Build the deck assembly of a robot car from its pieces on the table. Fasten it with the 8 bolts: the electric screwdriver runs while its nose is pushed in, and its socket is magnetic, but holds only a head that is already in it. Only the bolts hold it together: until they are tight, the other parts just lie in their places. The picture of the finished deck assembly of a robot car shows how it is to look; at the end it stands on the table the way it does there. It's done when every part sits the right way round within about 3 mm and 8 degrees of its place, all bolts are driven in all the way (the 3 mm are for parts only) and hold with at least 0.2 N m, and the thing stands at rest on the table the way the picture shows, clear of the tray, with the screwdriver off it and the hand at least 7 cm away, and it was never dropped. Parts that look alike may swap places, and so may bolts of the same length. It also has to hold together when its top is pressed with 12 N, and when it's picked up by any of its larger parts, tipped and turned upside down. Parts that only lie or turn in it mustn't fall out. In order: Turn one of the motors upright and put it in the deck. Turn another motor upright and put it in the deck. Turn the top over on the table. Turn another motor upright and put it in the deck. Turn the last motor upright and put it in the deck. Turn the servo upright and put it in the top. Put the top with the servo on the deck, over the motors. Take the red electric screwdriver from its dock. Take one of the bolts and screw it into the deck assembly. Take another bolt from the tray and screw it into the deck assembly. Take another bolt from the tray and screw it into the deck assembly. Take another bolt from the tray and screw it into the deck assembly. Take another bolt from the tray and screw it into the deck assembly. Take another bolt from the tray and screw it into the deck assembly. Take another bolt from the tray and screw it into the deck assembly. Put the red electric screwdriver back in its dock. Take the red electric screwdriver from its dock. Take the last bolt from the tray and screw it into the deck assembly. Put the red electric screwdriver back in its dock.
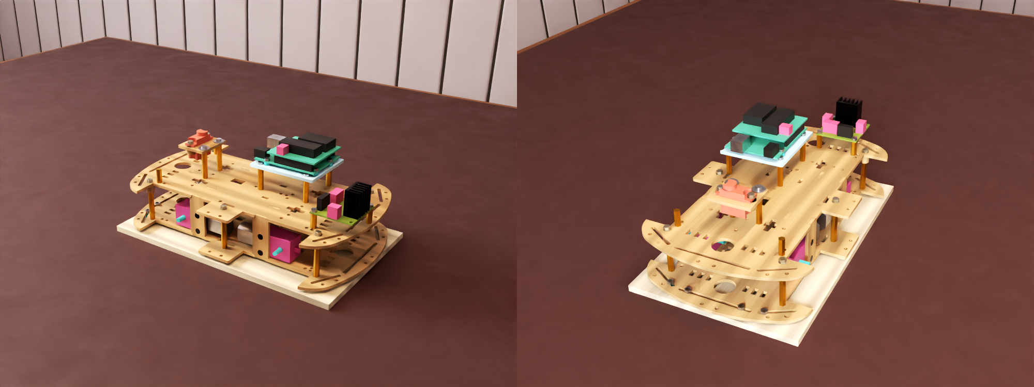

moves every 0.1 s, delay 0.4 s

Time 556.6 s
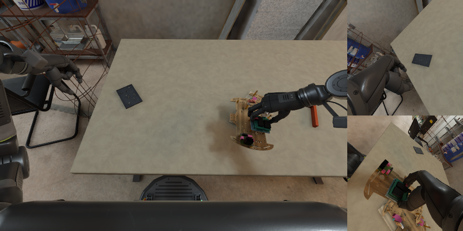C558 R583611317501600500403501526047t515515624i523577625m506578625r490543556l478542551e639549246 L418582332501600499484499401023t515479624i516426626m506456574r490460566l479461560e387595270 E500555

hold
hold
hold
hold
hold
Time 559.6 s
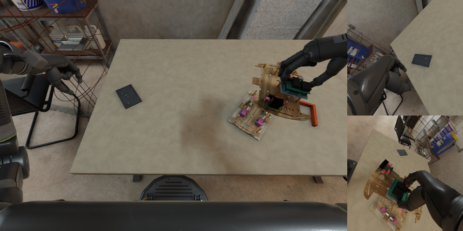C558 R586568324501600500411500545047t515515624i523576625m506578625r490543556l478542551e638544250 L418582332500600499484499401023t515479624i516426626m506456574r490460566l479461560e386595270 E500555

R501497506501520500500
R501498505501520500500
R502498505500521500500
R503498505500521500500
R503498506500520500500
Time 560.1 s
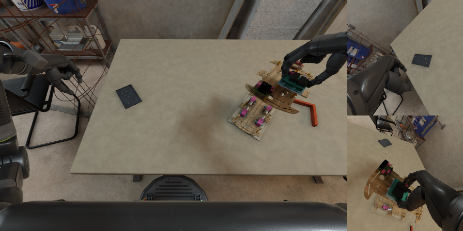C558 R587567327500600499433501574047t515515624i523576625m506578625r490543556l478542551e638545247 L418582332500600499484500401023t515479624i516426626m506456574r490460566l479461560e386595270 E500555

R503499507501520500500
R502499507500521499500t500510499
R502499506500521499500
R502498506500520500500e499493507
R503498507500520500500t501510499
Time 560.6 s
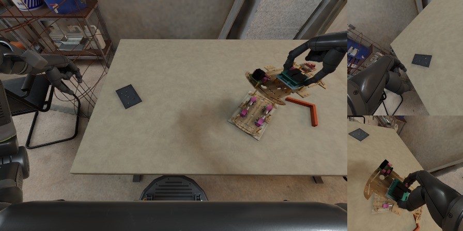C558 R589566330500600500463500593047t515515624i523576625m506578625r490543556l478542551e638545246 L418582332500600499484500401023t515479624i516426626m506456574r490460566l479461560e386595270 E500555

R503498506500520500500
R503500506500521499500
R503498507501521500500e497491512
R502498508500520500500 Le499502504
R503498507500520500500e495489515
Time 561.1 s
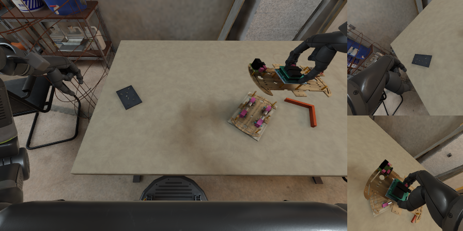C558 R590567335500600500499500600047t515515624i523576625m506578625r490543556l478542551e638544250 L418583332500600499484500401023t515479624i516426626m506456574r490460566l479461560e386596270 E500555

R503500507500521499500 Le499503504
R504495511501521499500e493484516
R507501514499520500500 Le500503503
R510496520500521500500e491486521
R511498522500520499500
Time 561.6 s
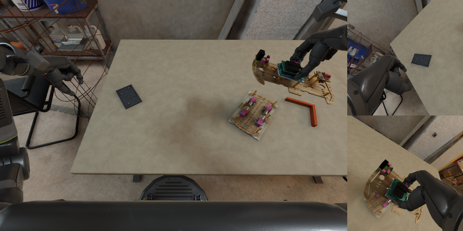C558 R592567338499600500534501594047t515515624i523576625m506578625r490543556l478542551e636541257 L418583332500600499484499401023t515479624i516426626m506456574r490460566l479461560e386596270 E500555

R511501521500520499500
R509499520501520499500
R507504517500521500500
R506507515500521500500
R505511512500520499500
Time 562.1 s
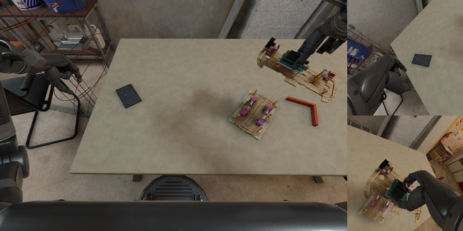C558 R597566347500600499565501576047t515515624i523576625m506578625r490543556l478542551e632533266 L418582332500600499484499401023t515479624i516426626m506456574r490460566l479461560e386595270 E500555

R504515508500520499500
R503519504500521499500
R502522502501521500500e491502515
R501524500501520500500
R500523499500520499500
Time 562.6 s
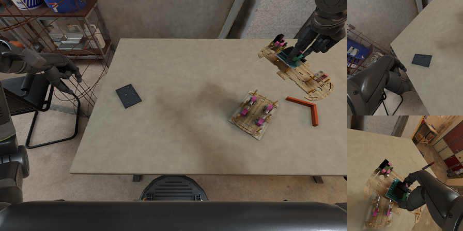C558 R601570355500600499588500547047t515515624i523576625m506578625r490543556l478542551e626531277 L418582332500600499484499401023t515479624i516426626m506456574r490460566l479461560e386595270 E500555

R500524499499520499500
R500524500500520500500e489502515
R501525499500520500500e488496513 Le500500501
R501525499500520500500e487495514
R501526499500521500500 Le499503503
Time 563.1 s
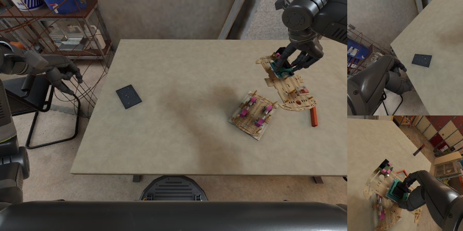C558 R602583356500600500599500513047t515515624i523576625m506578625r490543556l478542551e621533286 L418582332500600499484500401023t515479624i516426626m506456574r490460566l479461560e386595270 E500555

R500522500501521500500e488507514
R500526498500520500500 Le500502503
R499522499500520500500
R499526497499520500500
R499522499500520500500e489512512
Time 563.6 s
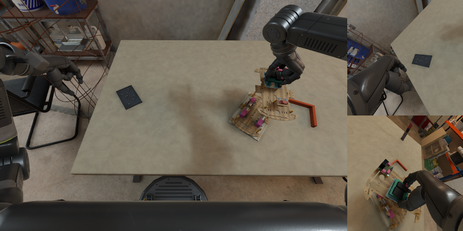C558 R603597357500600500597500476047t515515624i523576625m506578625r490543556l478542551e615535293 L418583332500600500484500401023t515479624i516426626m506456574r490460566l479461560e387595270 E500555

R499522498500519500500
R499518499500515500500
R499509499501508500500
R500503498500503500500
hold
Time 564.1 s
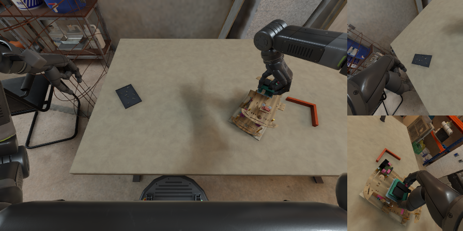C558 R603609355500600499582500443047t515515624i523576625m506578625r490543556l478542551e609540299 L418581331500600499484499401023t515479624i516426626m506456574r490460566l479461560e386594270 E500555

hold
hold
hold
hold
hold
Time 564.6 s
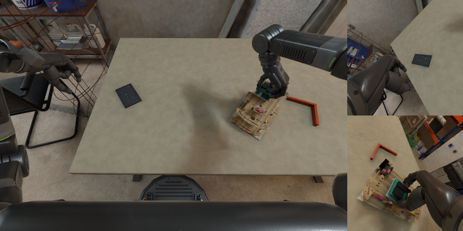C558 R603613355500600500576500435047t515515624i523576625m506578625r490543556l478542551e607544301 L418581331500600499484500401023t515479624i516426626m506456574r490460566l479461560e386594270 E500555

hold
hold
hold
hold
hold
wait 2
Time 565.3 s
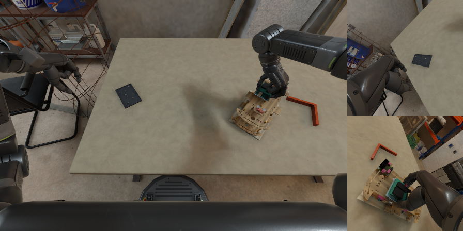C558 R603613355500600499576500435047t515515624i523576625m506578625r490543556l478542551e607544301 L418581331500600499484499401023t515479624i516426626m506456574r490460566l479461560e386594270 E500555

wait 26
R500499500t500510499
R501504501496501502500
R501509502491501505500
R501511502491500505500
R500510502493500503500t501510499
R500508500
R500507499
hold
R500500499
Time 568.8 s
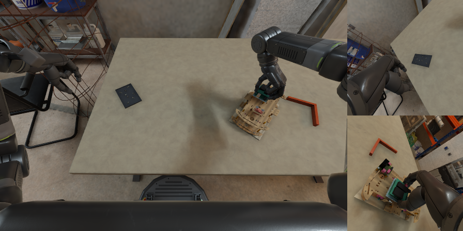C558 R603617356494599489576497435047t515515624i523576625m506578625r490543556l478542551e603547304 L418581331500600499484499401023t515479624i516426626m506456574r490460566l479461560e386594270 E500555

hold
hold
hold
R500498499500500501500
Rt500509499
R501499499t500508499i500495499m500497499
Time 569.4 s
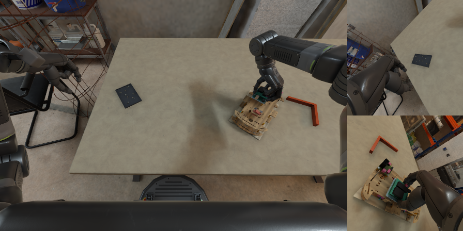C558 R603620356494599488576496435047t515515624i523576625m506578625r490543556l478542551e602549305 L418581331500600499484499401023t515479624i516426626m506456574r490460566l479461560e386594270 E500555

R501501498t500507499
Ri500496500
R500500499t501507500i500497500r500500501l500500501
R499500500m500498500
R498500500t501506500
R499499500r500499501l501499501
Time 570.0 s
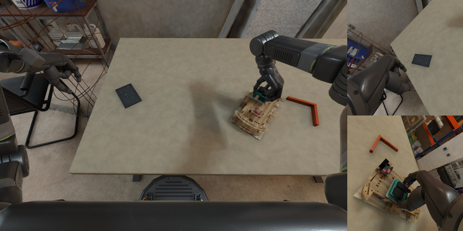C558 R603620356493599488576497435047t515515624i524576625m506578625r490543556l478542551e602549305 L418581331500600499484499401023t515479624i516426626m506456574r490460566l479461560e386594270 E500555

hold
R501499499
R501499498r500500501
R502499498
R503499498
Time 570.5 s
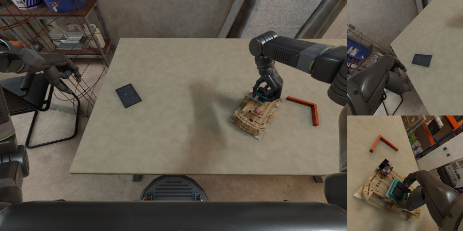C558 R603620356493599488576497435048t515515625i524577625m506579625r490542557l478541552e601550306 L418581331500600499484499401023t515479624i516426626m506456574r490460566l479461560e386594270 E500555

hold
hold
Rt500506499i499496500m500497500l500500501
R499499500
R499499501
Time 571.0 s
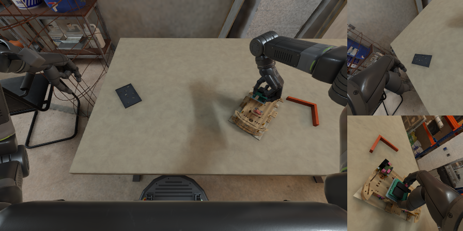C558 R603620356493599488576497435048t515515625i524577625m506578625r490542559l479541553e602550305 L418581331501600499484499401023t515479624i516426626m506456574r490460566l479461560e387594270 E500555

R499499502
hold
R499499501
R500499500
R501499499i500496499
